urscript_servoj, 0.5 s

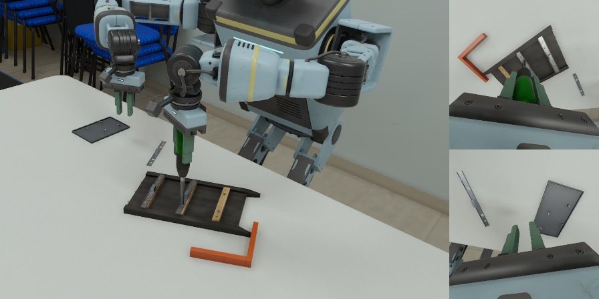R joints 121 61 -95 124 -93 86 -146, 428 -273 848, 0 0 -100, 47 -88 0, 22. L joints 130 22 -95 81 98 -90 39, 577 100 924, 0 0 -100, -33 -95 0, 31. Torso joints 351. Base. Camera 1243 707 1461, -70 -51 -50, -63 77 8
servoj([2.1193, 1.0704, -1.6645, 2.1607, -1.6186, 1.4965, -2.5429]) # right
rq_move(204) # right
servoj([2.2634, 0.3783, -1.6503, 1.4059, 1.7133, -1.5687, 0.6883]) # left
rq_move(183) # left
set_torso([0.351])
set_base([0.000, 0.000, 0.0000])

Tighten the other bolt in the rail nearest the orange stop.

servoj([2.2615, 0.3784, -1.6502, 1.4052, 1.7130, -1.5665, 0.6877]) # left
rq_move(255) # left
